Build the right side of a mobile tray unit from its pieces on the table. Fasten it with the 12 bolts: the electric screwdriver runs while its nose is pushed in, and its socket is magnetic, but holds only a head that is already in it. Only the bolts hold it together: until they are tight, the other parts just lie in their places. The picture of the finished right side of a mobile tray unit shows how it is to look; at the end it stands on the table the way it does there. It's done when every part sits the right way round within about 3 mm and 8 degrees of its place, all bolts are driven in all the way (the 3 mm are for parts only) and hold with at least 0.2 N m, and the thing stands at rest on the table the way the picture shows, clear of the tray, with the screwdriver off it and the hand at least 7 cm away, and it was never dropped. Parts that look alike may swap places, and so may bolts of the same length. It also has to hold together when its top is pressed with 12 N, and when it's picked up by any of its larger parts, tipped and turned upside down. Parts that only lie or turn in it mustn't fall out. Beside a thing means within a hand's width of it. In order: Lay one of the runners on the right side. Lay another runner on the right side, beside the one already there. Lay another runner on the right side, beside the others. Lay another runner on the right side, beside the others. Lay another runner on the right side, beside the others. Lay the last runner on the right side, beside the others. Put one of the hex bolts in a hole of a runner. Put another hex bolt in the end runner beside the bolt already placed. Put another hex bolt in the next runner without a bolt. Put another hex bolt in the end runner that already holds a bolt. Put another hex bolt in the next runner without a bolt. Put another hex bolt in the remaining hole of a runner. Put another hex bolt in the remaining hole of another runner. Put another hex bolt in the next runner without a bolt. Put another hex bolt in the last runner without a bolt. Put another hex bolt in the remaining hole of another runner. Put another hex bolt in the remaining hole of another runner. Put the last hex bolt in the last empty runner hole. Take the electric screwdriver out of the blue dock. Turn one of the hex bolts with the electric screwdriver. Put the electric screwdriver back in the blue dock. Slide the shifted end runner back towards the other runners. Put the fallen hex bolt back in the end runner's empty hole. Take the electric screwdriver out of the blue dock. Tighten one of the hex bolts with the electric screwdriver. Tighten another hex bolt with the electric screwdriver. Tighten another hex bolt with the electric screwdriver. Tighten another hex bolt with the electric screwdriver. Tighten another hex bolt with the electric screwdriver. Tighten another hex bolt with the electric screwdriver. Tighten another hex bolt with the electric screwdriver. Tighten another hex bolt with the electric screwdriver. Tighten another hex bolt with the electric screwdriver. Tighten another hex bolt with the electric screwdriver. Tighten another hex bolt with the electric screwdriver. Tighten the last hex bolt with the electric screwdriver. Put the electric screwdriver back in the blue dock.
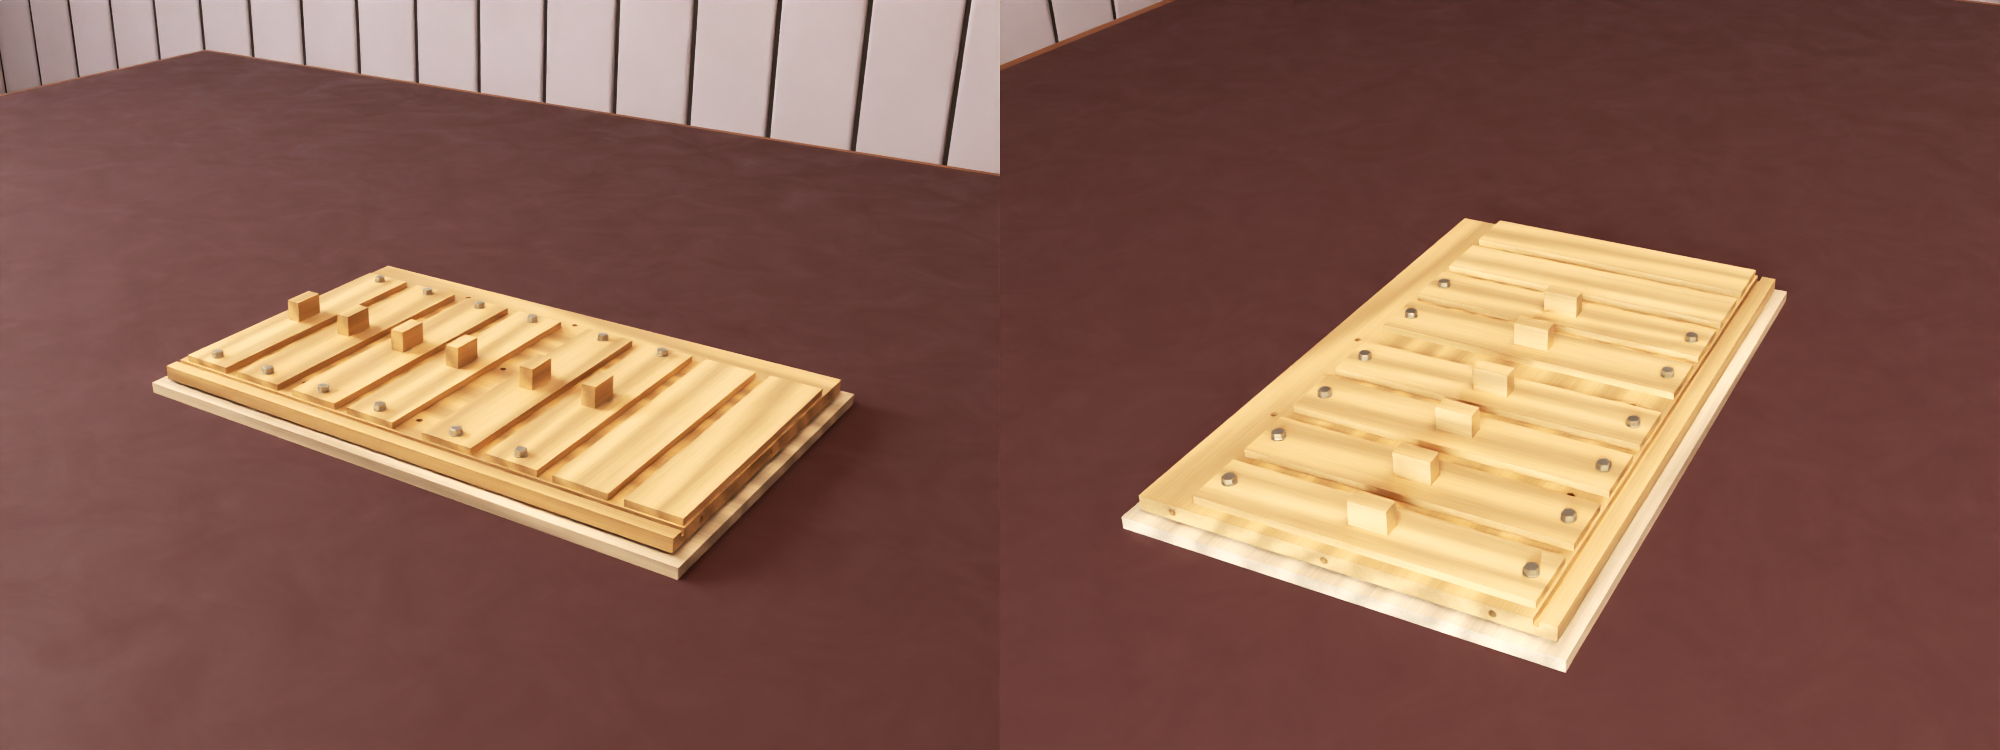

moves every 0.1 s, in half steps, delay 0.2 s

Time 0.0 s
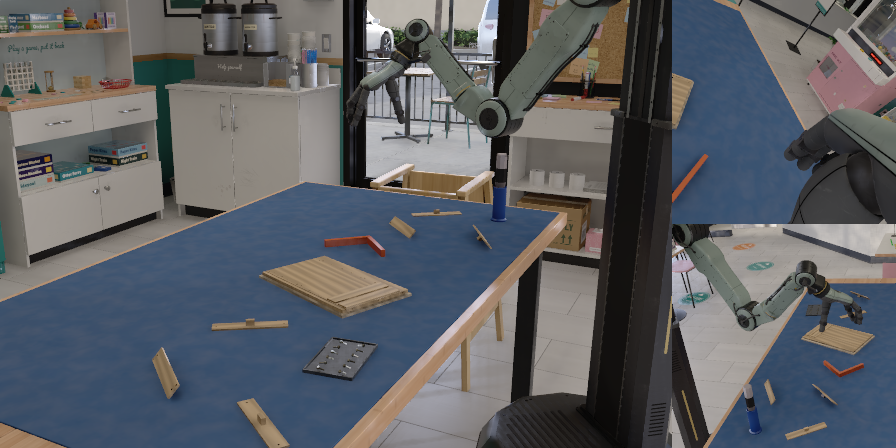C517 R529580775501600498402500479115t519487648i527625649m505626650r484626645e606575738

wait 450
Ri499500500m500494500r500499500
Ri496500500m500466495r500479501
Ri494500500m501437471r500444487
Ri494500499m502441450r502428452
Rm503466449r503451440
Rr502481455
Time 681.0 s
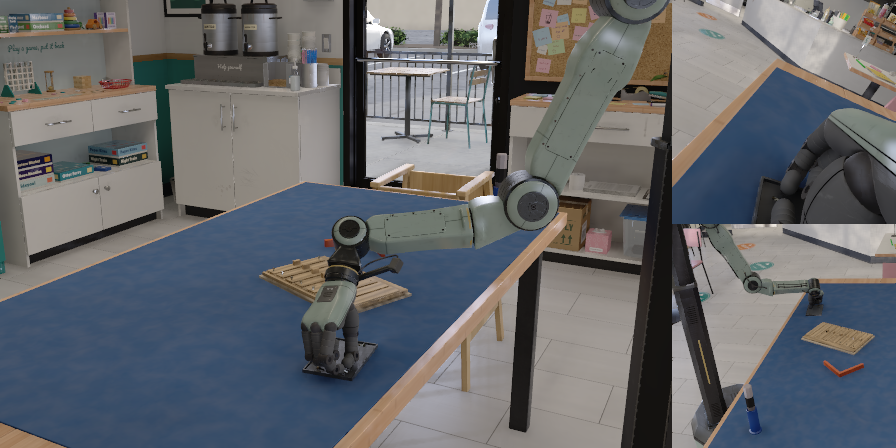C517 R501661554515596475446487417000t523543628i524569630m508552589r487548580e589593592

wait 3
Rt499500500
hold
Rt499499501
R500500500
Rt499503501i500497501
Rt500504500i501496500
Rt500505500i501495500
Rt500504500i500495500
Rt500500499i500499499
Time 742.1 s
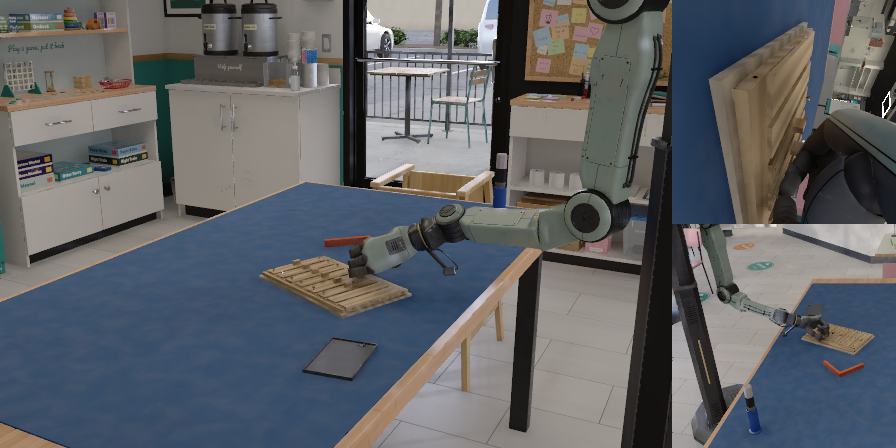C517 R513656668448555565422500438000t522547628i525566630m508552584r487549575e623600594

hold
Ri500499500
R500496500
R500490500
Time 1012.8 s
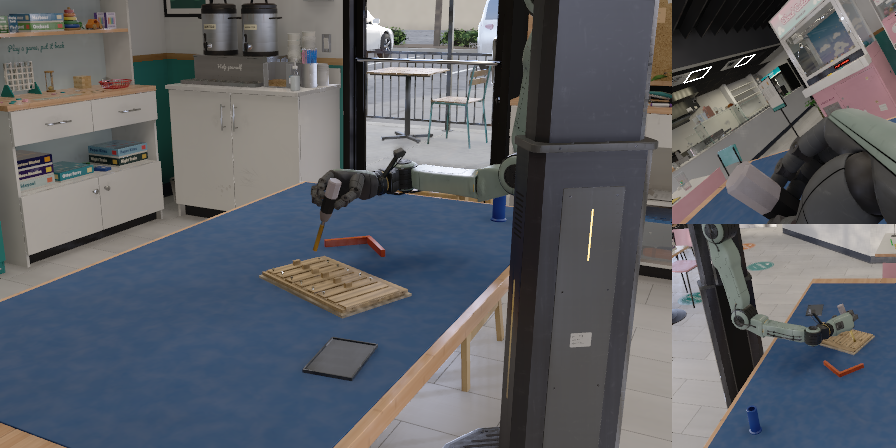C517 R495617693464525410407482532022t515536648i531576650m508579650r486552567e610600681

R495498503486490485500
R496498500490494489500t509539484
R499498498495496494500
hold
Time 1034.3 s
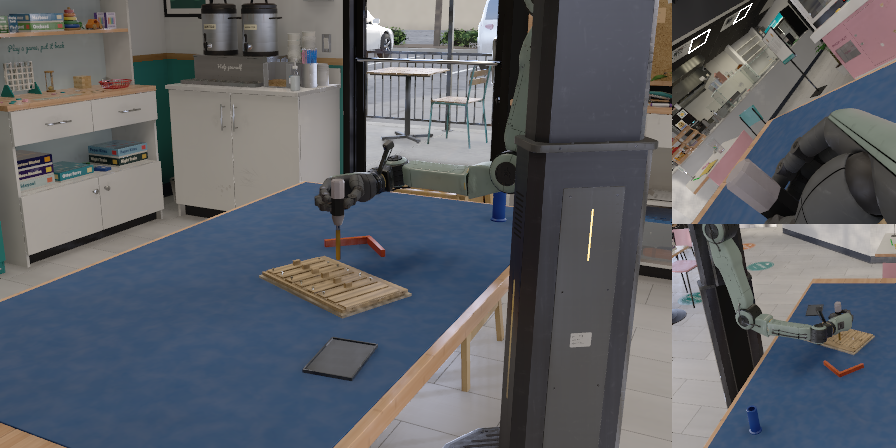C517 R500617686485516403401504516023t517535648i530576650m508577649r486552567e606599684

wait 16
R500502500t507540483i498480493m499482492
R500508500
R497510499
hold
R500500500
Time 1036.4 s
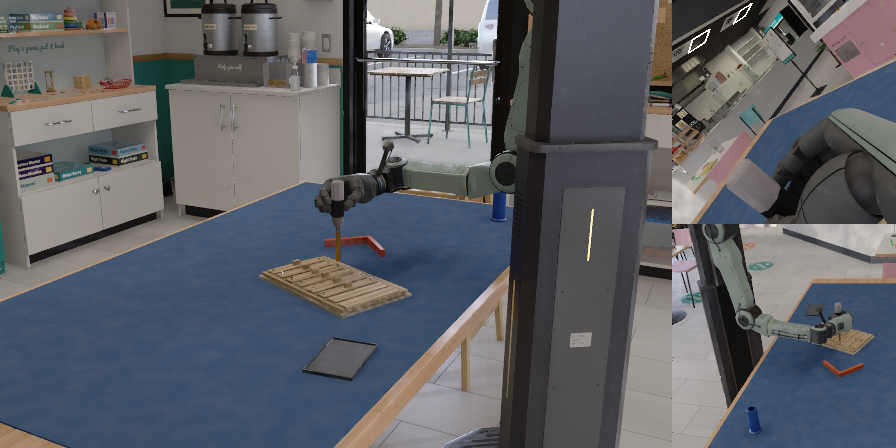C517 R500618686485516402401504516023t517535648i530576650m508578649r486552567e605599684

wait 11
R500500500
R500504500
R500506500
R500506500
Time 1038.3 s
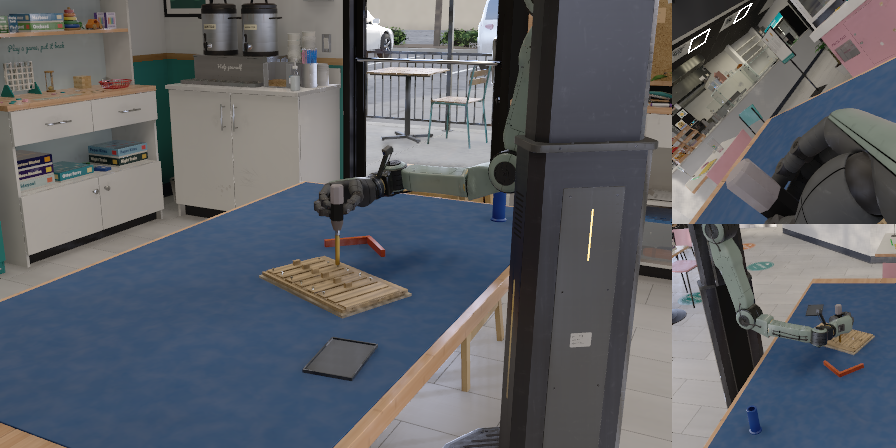C517 R499620686485516402401504516023t517535648i530576650m508578649r486552567e605599685

hold
hold
hold
R502500499
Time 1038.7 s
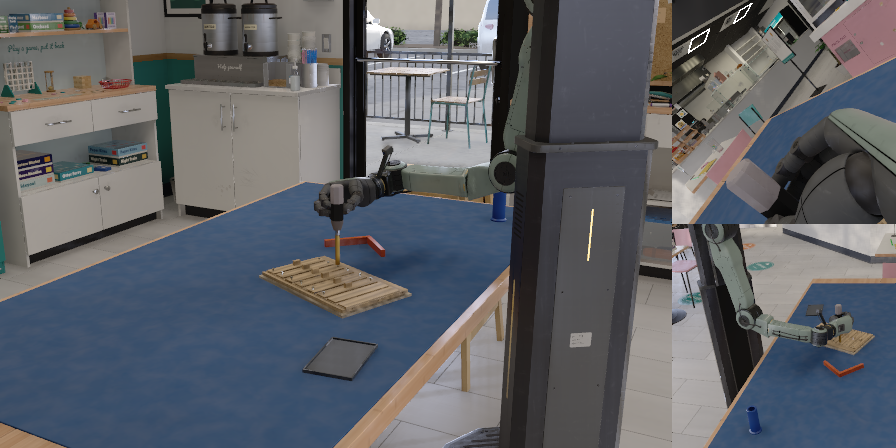C517 R499620686485516402401504516023t517535648i530576650m508578649r486552567e605599685

R502504499
R500508500
R500508500
R500508500499500498500t506540483
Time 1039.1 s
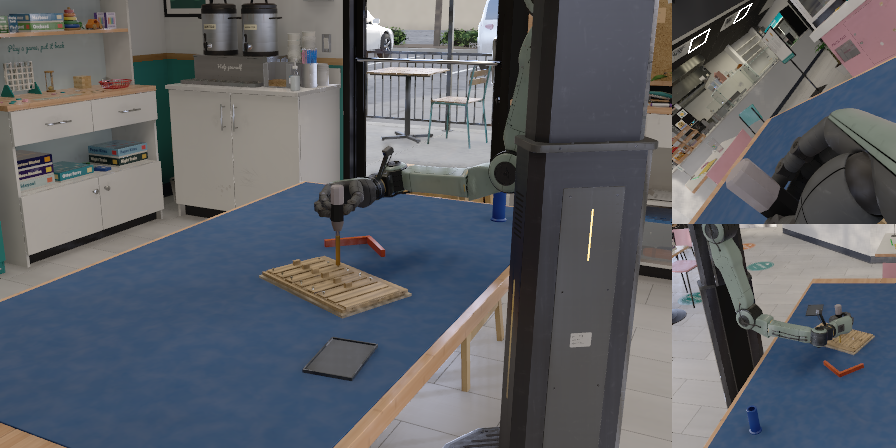C517 R499621686485516402401504516023t518535648i530576650m508578649r486552567e605599685

hold
R502506499
R502508499
hold
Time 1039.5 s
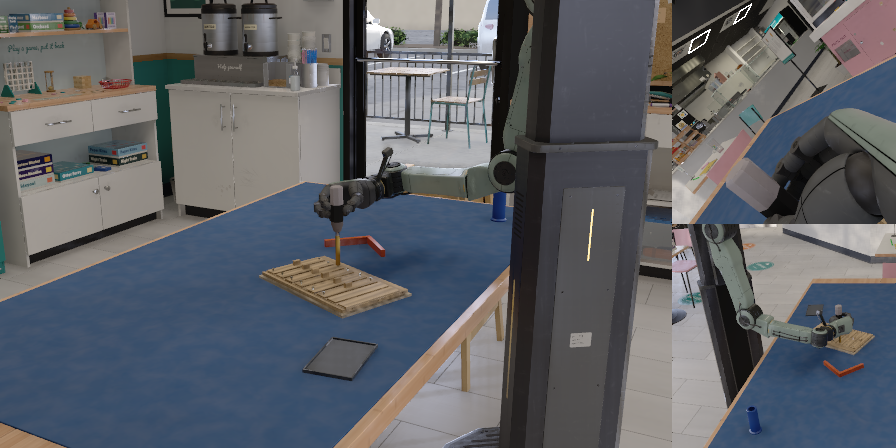C517 R499621686485516402401504516023t518535648i530577650m508578649r486552567e605599685

hold
hold
R501508497
hold
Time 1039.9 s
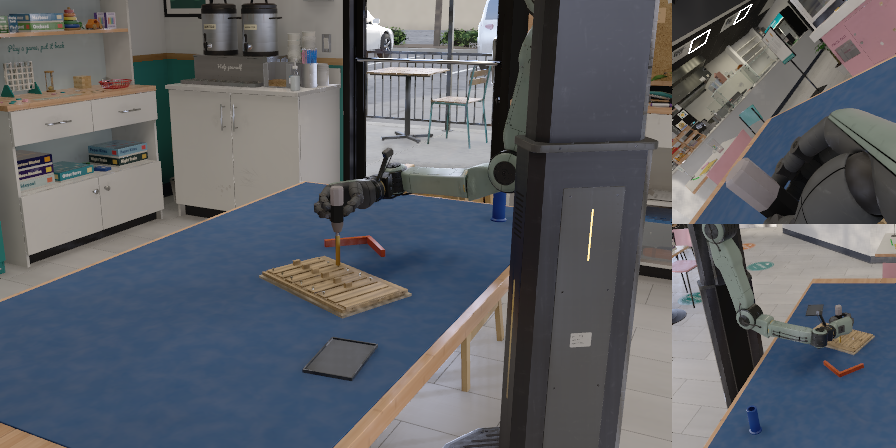C517 R499622686485516402401504516023t518535648i530577650m508578649r486552567e605599685

R502508499
hold
hold
R500508500t505540483
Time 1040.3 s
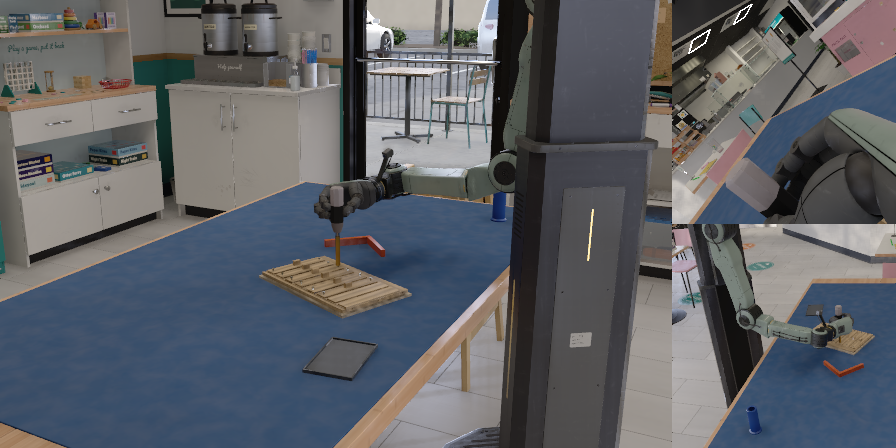C517 R499622686485516402401504516023t518535648i530577650m508578649r486552567e605599685

hold
R501508497
hold
R502508499
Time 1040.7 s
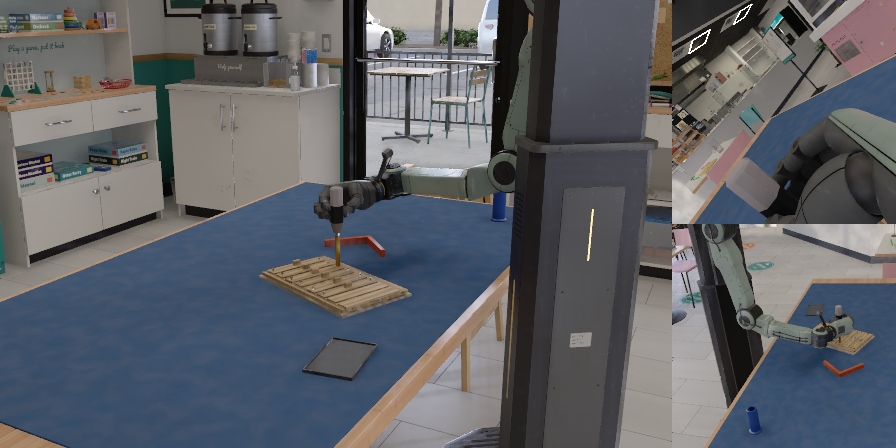C517 R499622686485516402401504516023t518535648i530577650m508578649r486552567e604599685

R502508499
hold
hold
R502510499
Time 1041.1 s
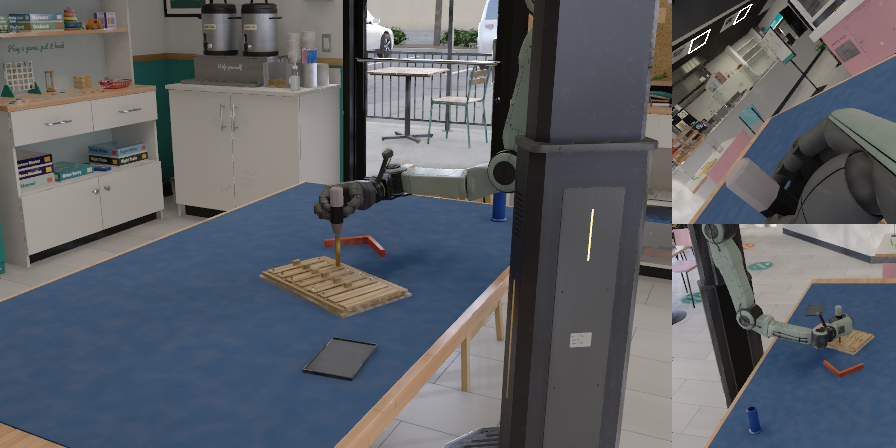C517 R499622686485516402401504516023t518535648i530577650m508578649r486552567e604599685

hold
hold
R501508497
hold
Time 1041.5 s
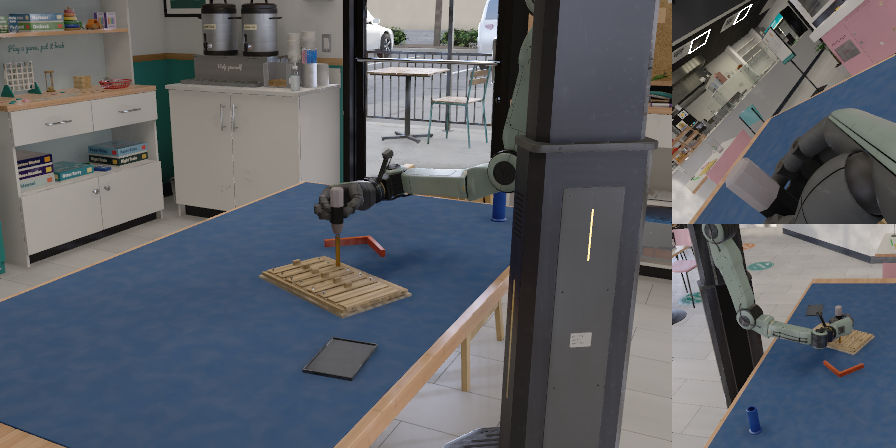C517 R499622686485516402401504516023t518535648i530577650m508578649r486552567e604599685

hold
hold
hold
hold
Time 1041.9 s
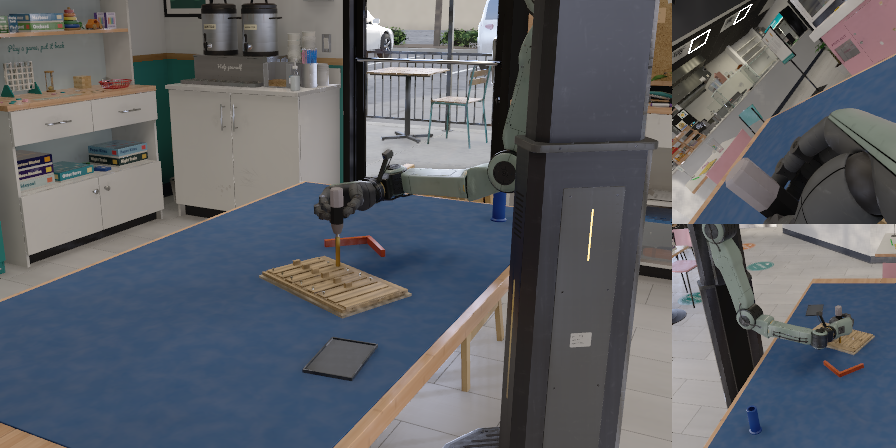C517 R499623686485516402401504516023t518535648i530577650m508578649r486552567e604599685

R502510499
hold
Rt504540483
R501508497
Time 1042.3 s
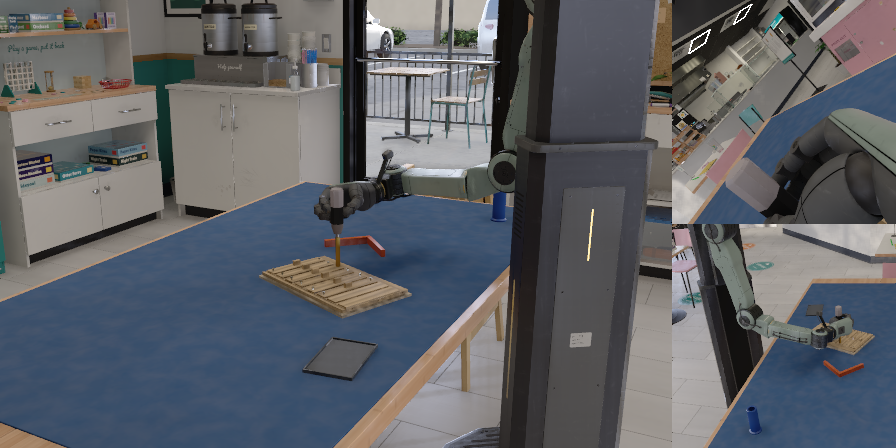C517 R499623686485516402401504516023t518535648i530577650m508578649r486552567e604599685

hold
hold
hold
R502510499
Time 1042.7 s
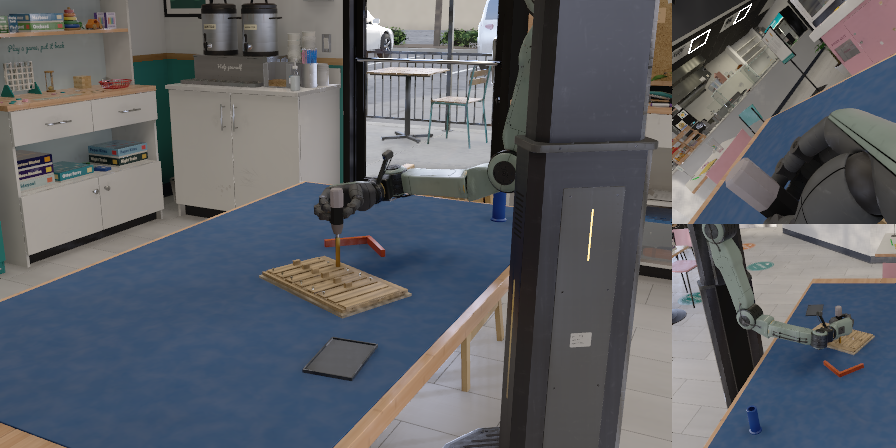C517 R499623686485516402401504516023t518535648i530577650m508578649r486552567e604599685

hold
hold
Rt504538484m499480491
Rt504536485i497477491m499478490
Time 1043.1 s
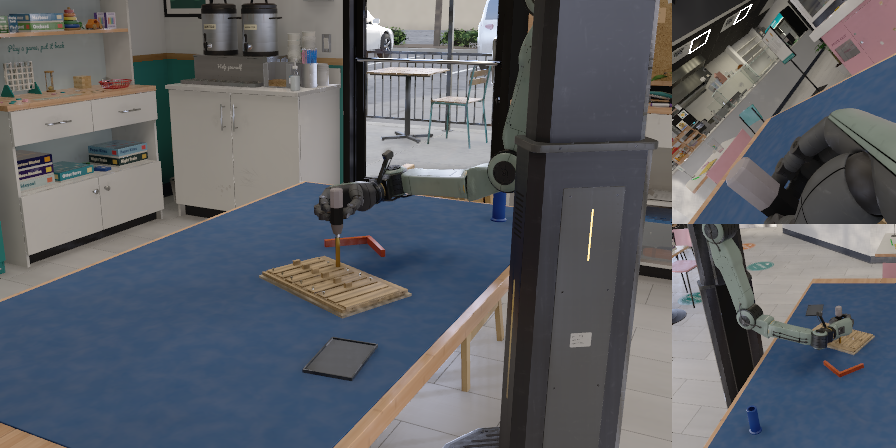C517 R499623686485516402401504516023t518537648i530578651m508580650r486552567e604599685

hold
R501510497m498480491
Rt504538484
Ri498479492
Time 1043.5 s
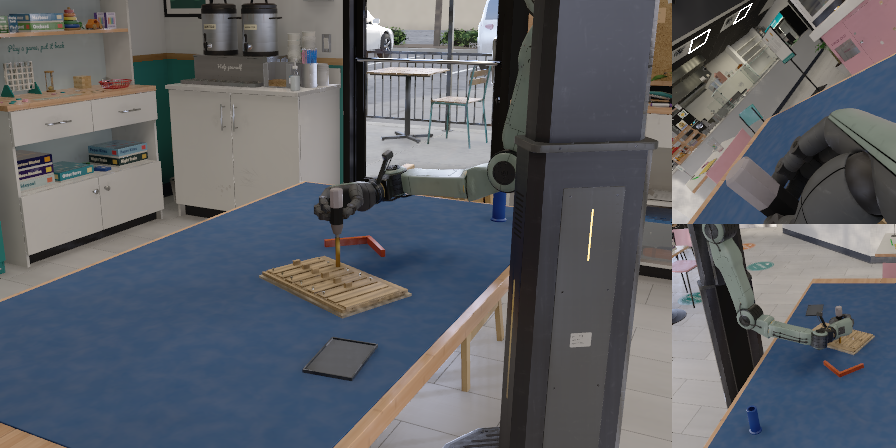C517 R499623686485516402401504516023t518536648i530577650m509578650r486552567e604599685

hold
Rt503538484
hold
hold
hold
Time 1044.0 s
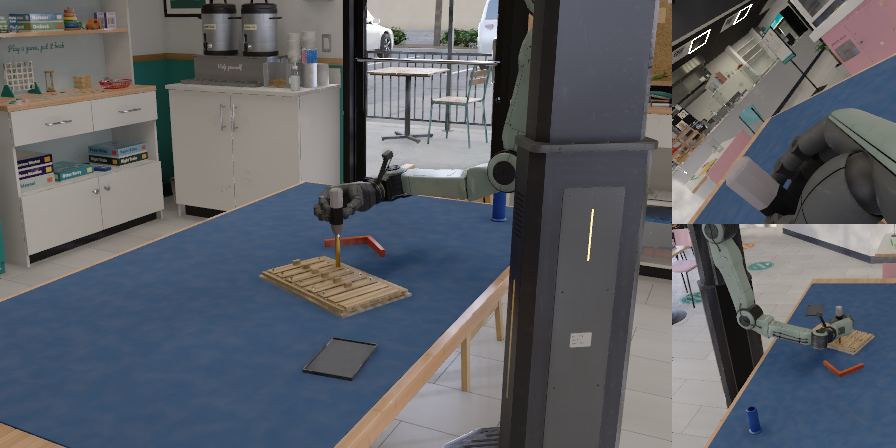C517 R499623686485516402401504516023t519536648i532577650m508578650r486552567e604599685

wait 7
Ri496479492
hold
R503508496502500499500
R508504489507500505500
R517500481514500511500
R525502475519500517500
R528506471523500520500
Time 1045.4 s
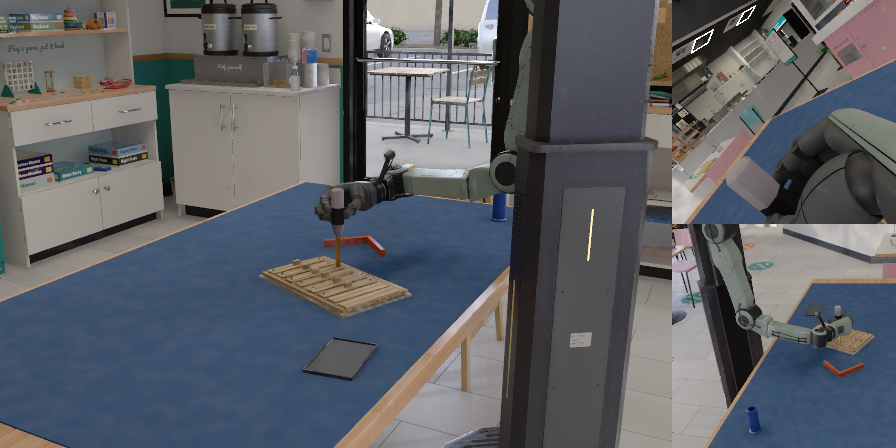C517 R500623685484519403401500516023t518536648i531577650m508578650r486552567e605599685

R529506468523500520500
R529508468522500518500
R521506474517500516500
R514504482511500510500
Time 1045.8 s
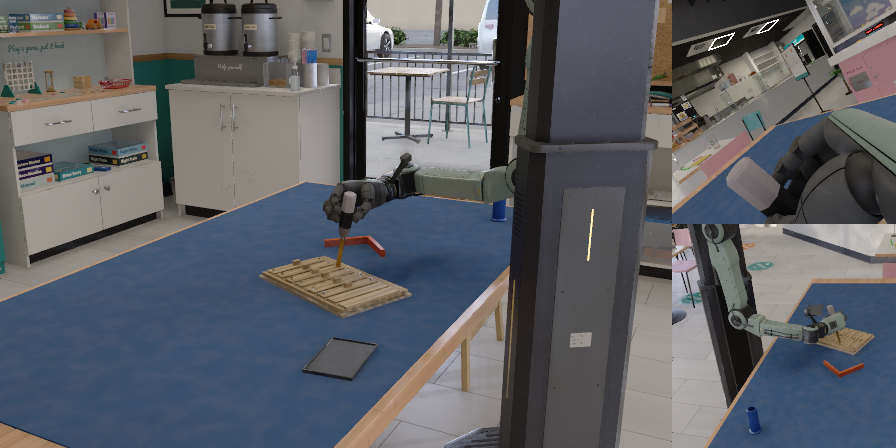C517 R506623679480533408403483515023t518536648i531577650m508578650r486552567e613600678

R507498492506500504500
R500490500
R497484504495498498500
R495480507493496495500m500480491
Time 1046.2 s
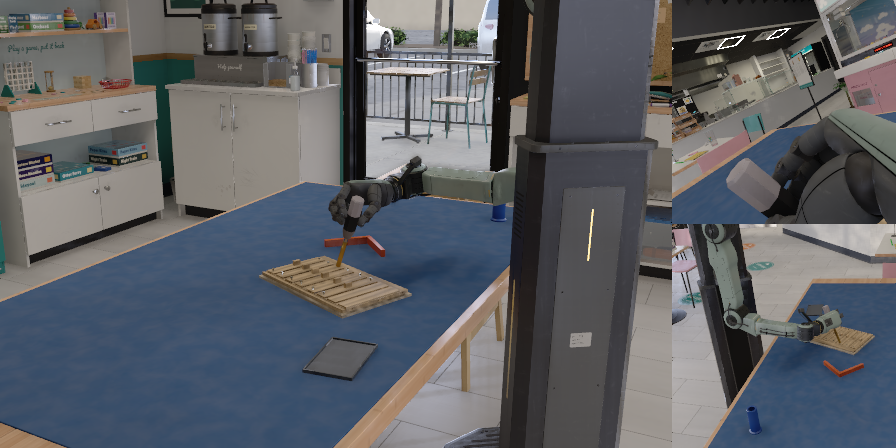C517 R509623676478539411404476513023t517536648i531577650m507578650r486552567e619600674

R490478511488492488500
R488478512483488484500i497480493
R488486512482486480500
R489492510481486478500t506538484
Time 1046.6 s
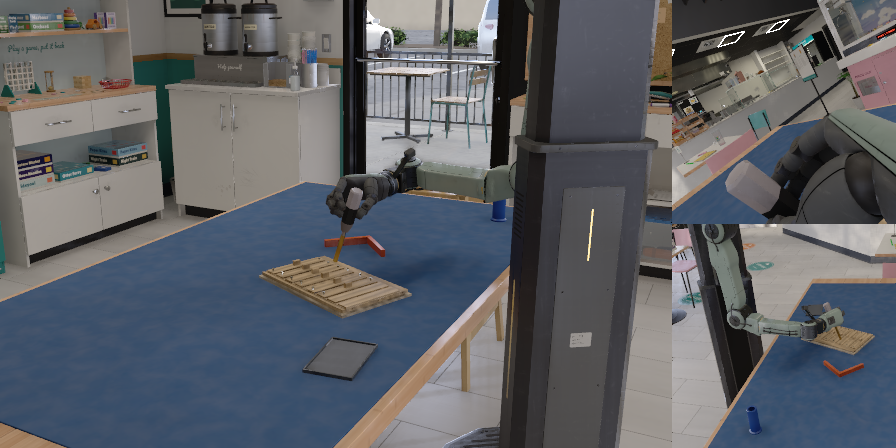C517 R507619677485533407402483510023t516536648i531576649m509579650r486552567e615600677

R492496506481488478500
R493498503482490482500t507539484
R494500501488492488500
R497500499494494492500
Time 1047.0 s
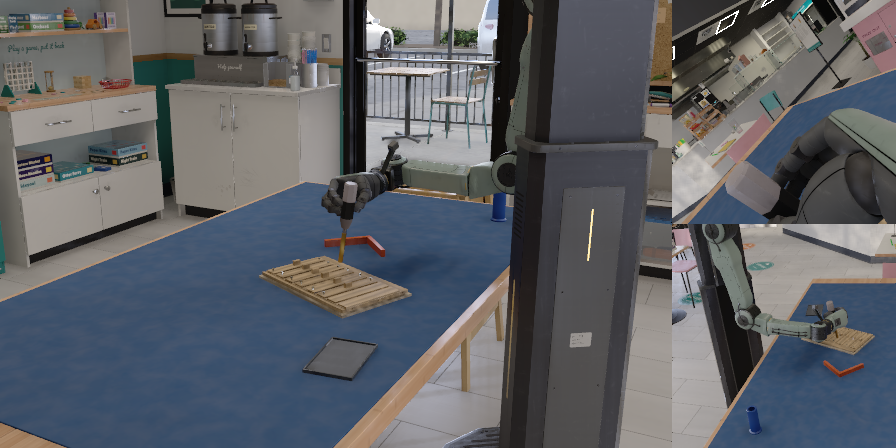C517 R505617679498520402400500502023t515535648i530576649m509579650r486552567e606599683

Rt508539484
hold
hold
hold
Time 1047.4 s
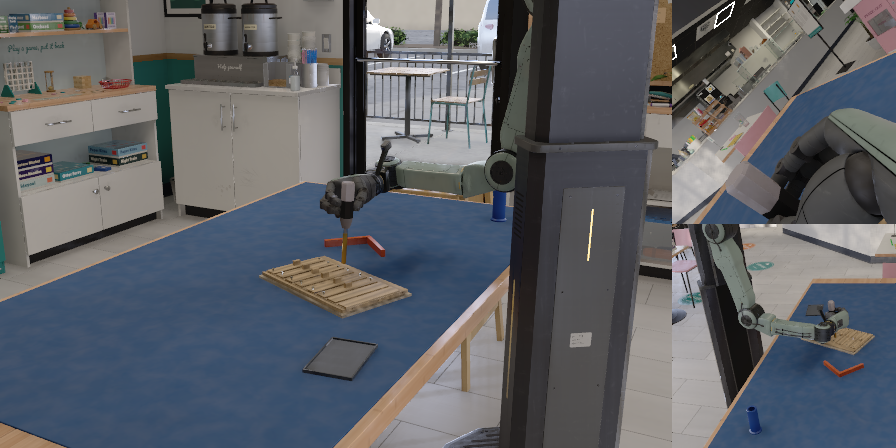C517 R505617679503515401400505498023t516535648i530576649m509578650r486552567e603598686

hold
hold
Rt508539484
hold
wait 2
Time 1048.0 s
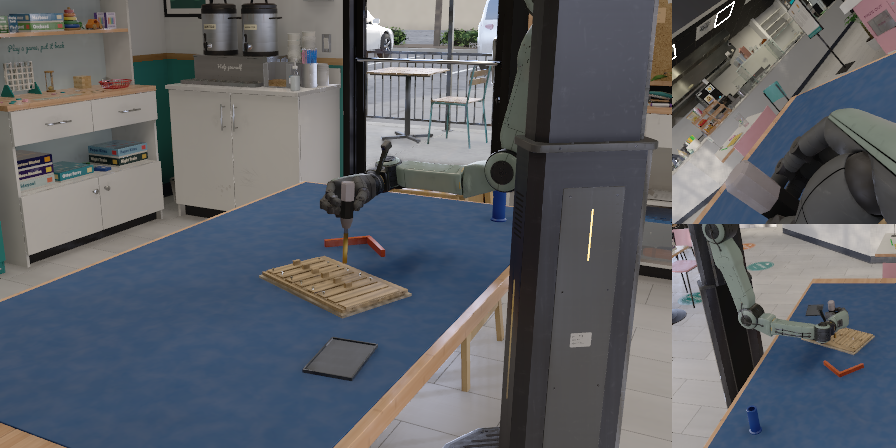C517 R505617679502515401400505498023t516535648i530576650m509578650r486552567e603598686

hold
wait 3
Rt508539484
hold
hold
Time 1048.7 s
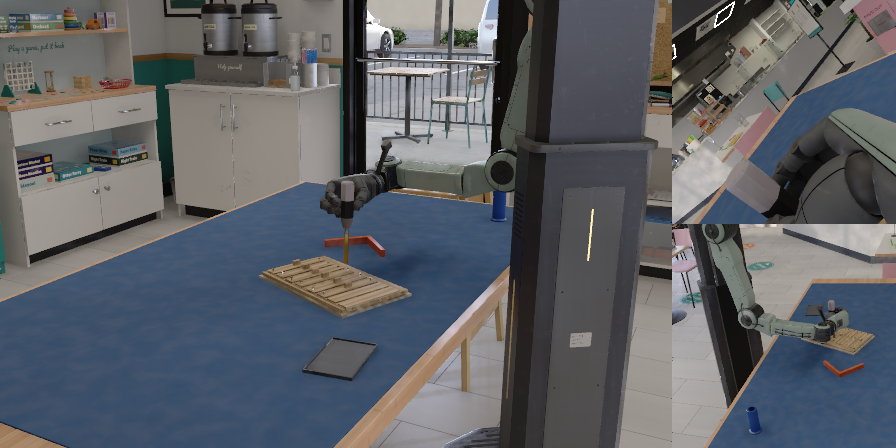C517 R505617679502515401400505498023t517535648i530576650m509578649r486552567e603598686

hold
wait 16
Rt508539484
hold
hold
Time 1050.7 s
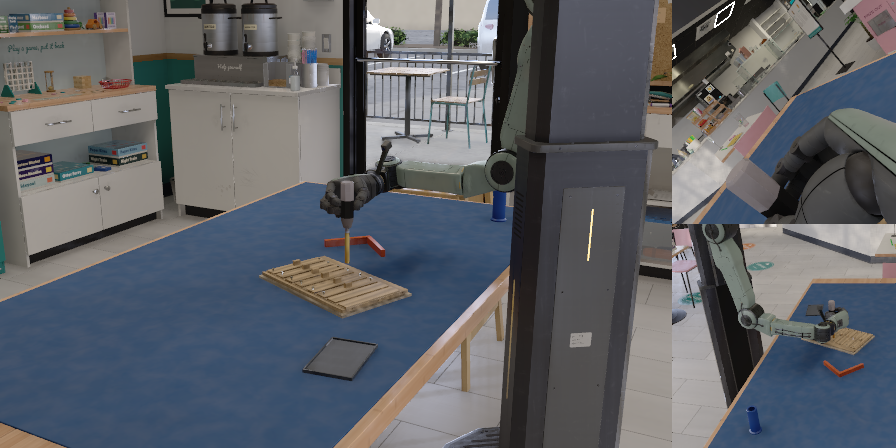C517 R505617679502515401400505498023t518535648i530576650m509578649r486552567e603598686

hold
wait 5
Rt506539484
hold
hold
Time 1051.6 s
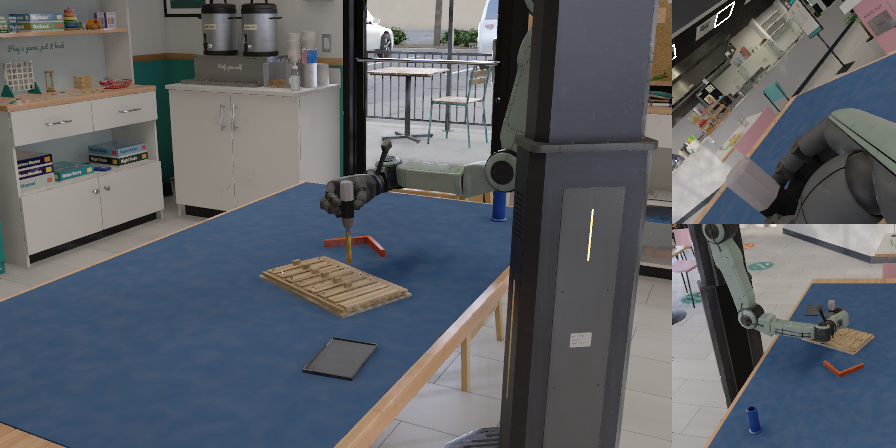C517 R505617679502515401400505498023t519535648i530577650m509577649r486552567e603598686

hold
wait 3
R500502500t506540483m498482492
R498508501
R496512500
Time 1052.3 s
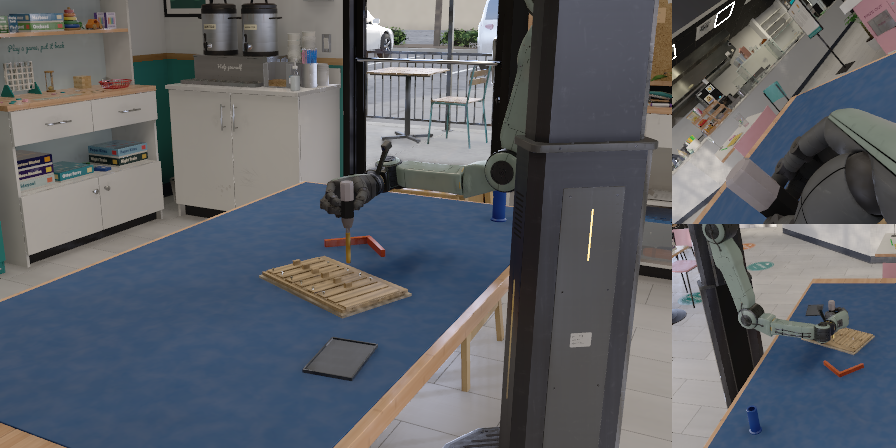C517 R505617679502515401400505498023t518535648i530577650m509578649r486552567e603598686

R496508500
hold
hold
hold
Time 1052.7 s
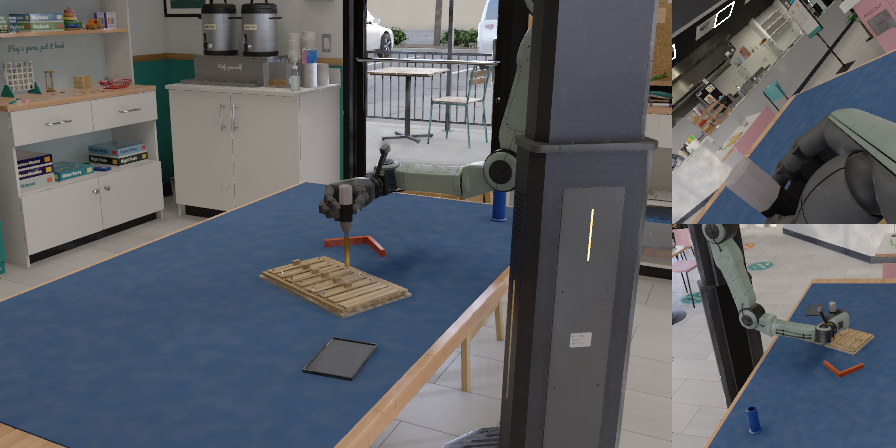C517 R504619679502515401400505498023t518535648i530577650m508578649r486552567e602598686

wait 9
R502500499
R504500500
R504498500
hold
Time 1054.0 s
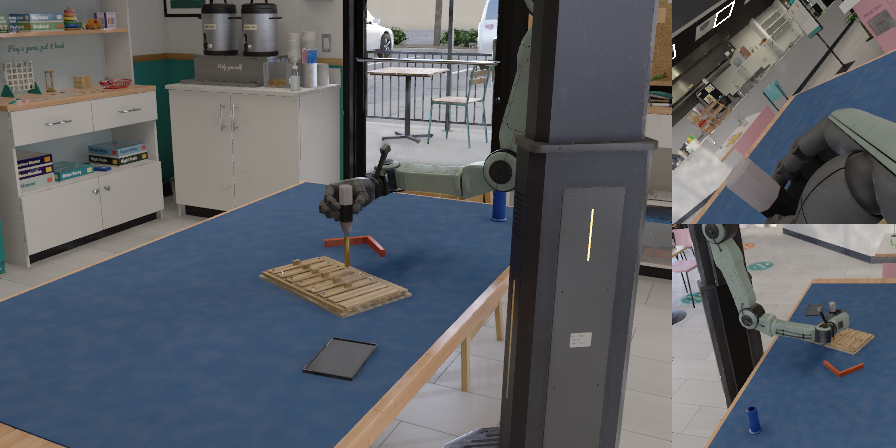C517 R504619679502515401400505498023t518535648i530577650m508578649r486552567e602598686

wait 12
R500500500
R500502500
R500504500
R500506500
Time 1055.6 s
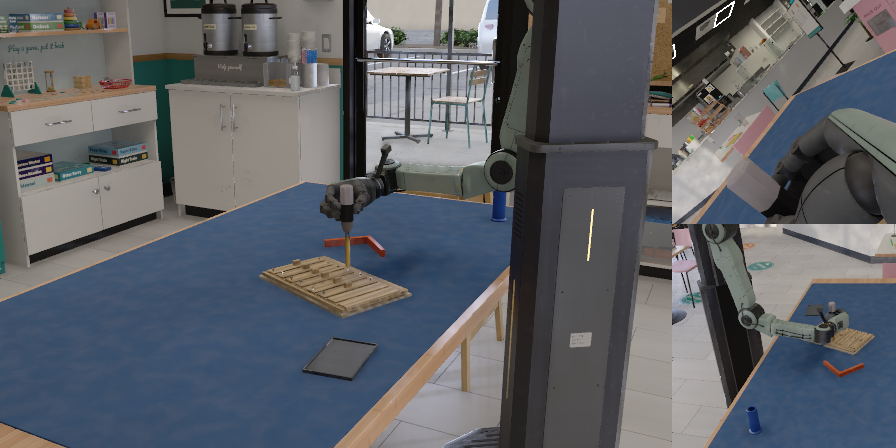C517 R505619679502515401400505498023t518535648i530577650m508578649r486552567e602598686

R500504500
hold
hold
hold
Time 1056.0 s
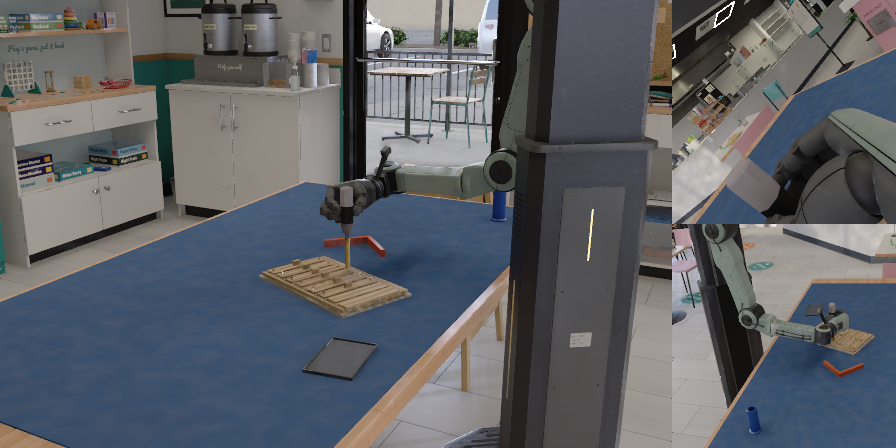C517 R504620679502515401400505498023t518535648i530577650m508578649r486552567e602598686

hold
hold
hold
hold
hold
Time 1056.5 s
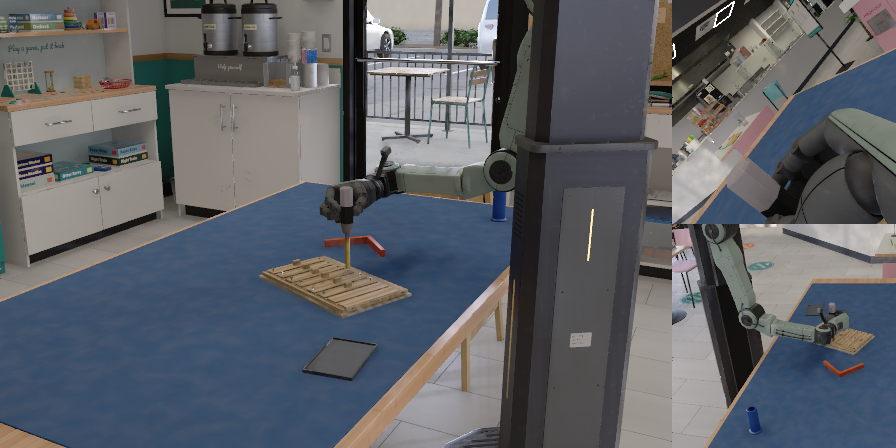C517 R504620679502515401400505498023t518535648i530577650m508578649r486552567e602598686

R500504500
hold
R502504499
R502506499
hold
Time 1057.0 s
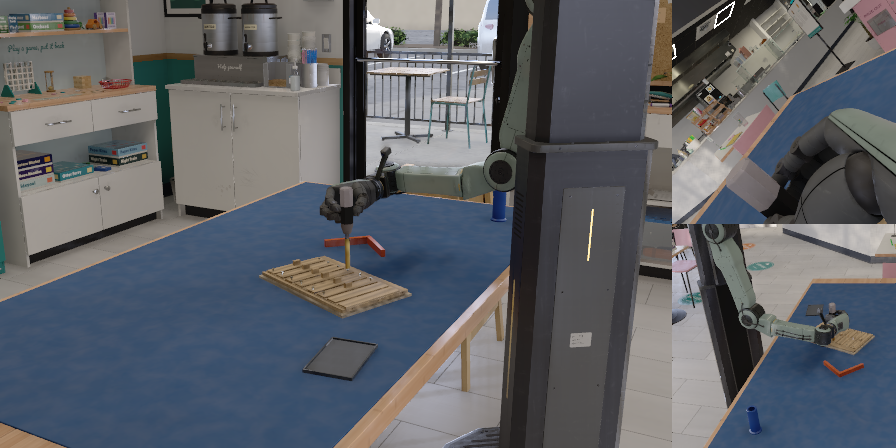C517 R504620679502515401400505498023t518535648i530577650m508578649r486552567e602598686

R500506500
hold
hold
R500506500
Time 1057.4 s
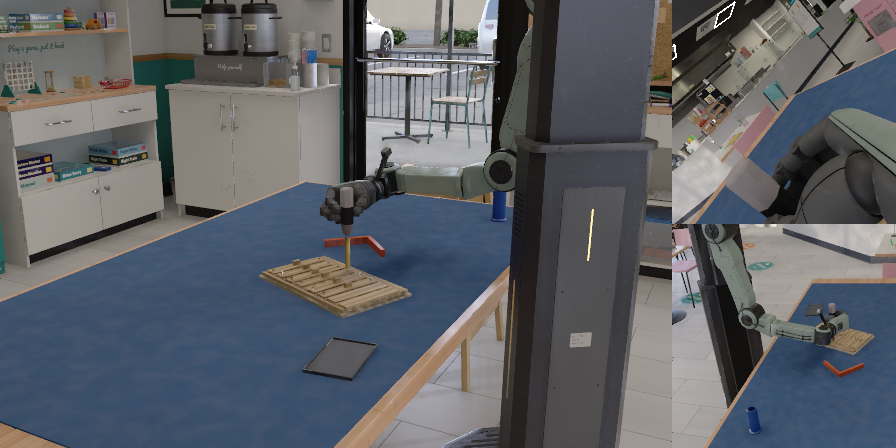C517 R505621679502515401400504498023t518535648i530577650m508578649r486552567e602598686

hold
R502506499t505540483
R502506499
R500506500
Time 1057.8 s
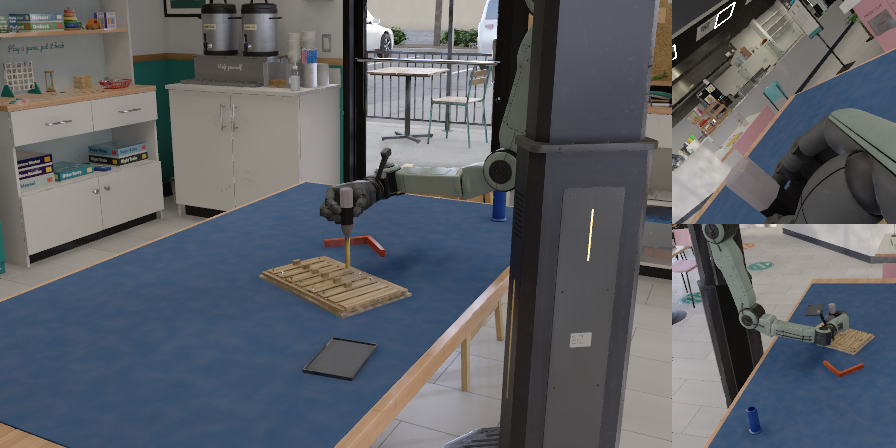C517 R504621679502515401400504498023t518535648i530577650m508578649r486552567e602598686

R500506500
hold
R502506499
hold
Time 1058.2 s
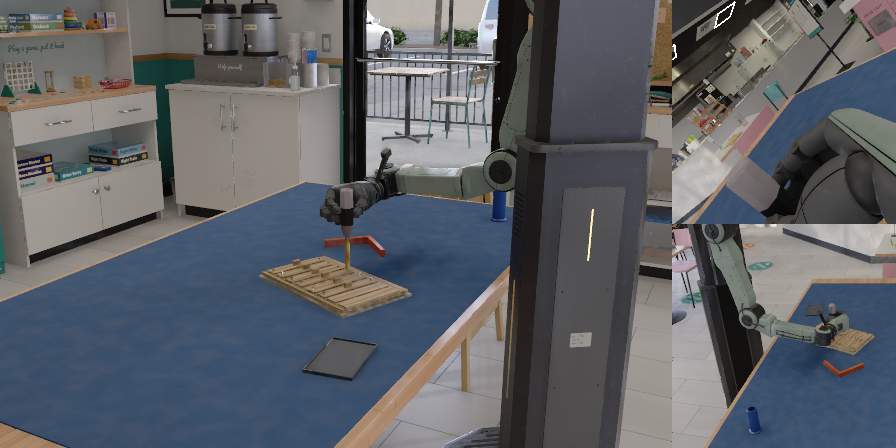C517 R505622679502515401400504498023t518535648i530577650m508578649r486552567e602598686

R500506500
R500506500
hold
R502508499
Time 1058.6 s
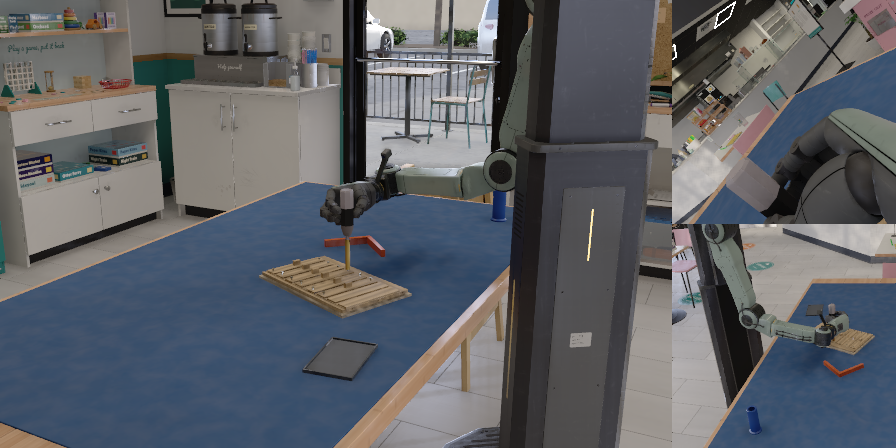C517 R505622679502515401400504498023t518535648i530577650m508578649r486552567e602598686

hold
hold
hold
R499506498
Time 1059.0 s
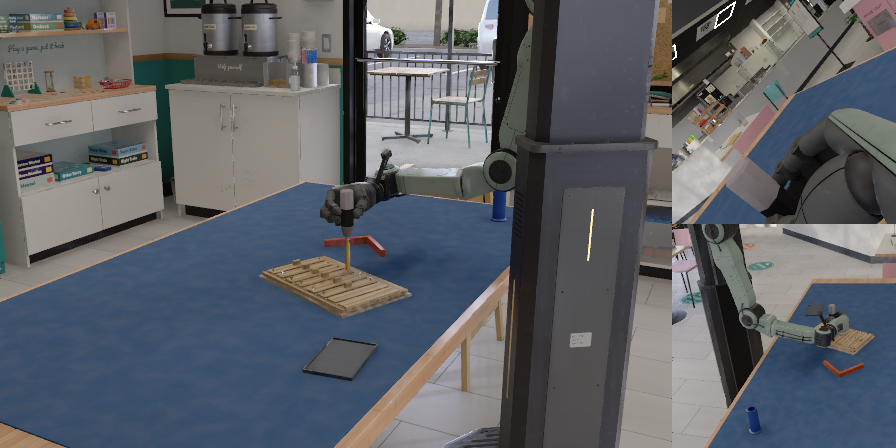C517 R505622679502515401400504498023t518535648i530577650m508578649r486552567e602598687

hold
R500508500
hold
hold
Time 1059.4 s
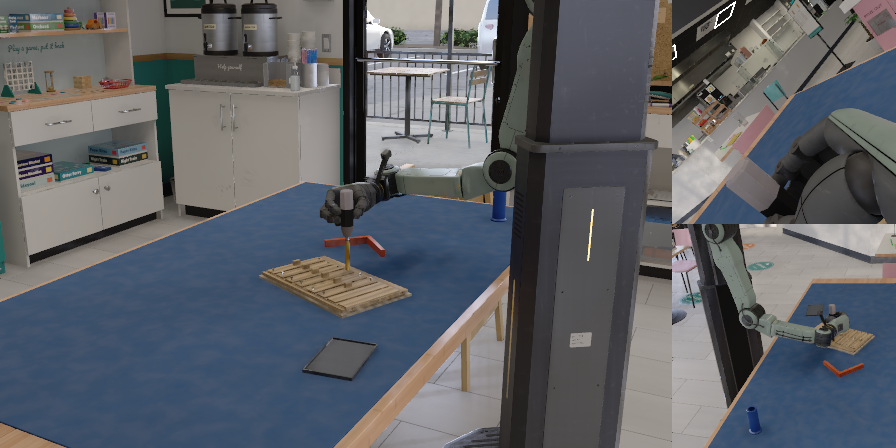C517 R505622679502515401400504498023t518535648i530577650m508578649r486552567e602598686

hold
hold
hold
R502508499
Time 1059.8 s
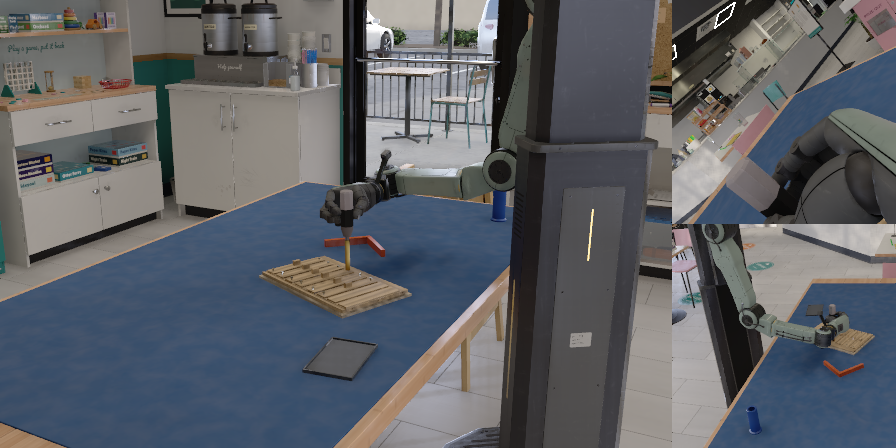C517 R505622679502515401400504498023t518535648i530577650m508578649r486552567e602598687

hold
hold
R499508498
hold
